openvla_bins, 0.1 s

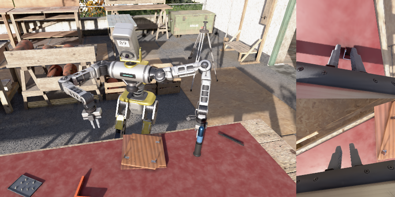R -326 173 1331, 14 84 53, 99 -12 -7, 20. L 347 249 1445, 0 84 54, 40 -50 77, 26. Base. Camera 1005, 0 -85 -53

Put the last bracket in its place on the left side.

139 126 128 136 159 134 47 128 130 129 128 128 128 60 128 128 128
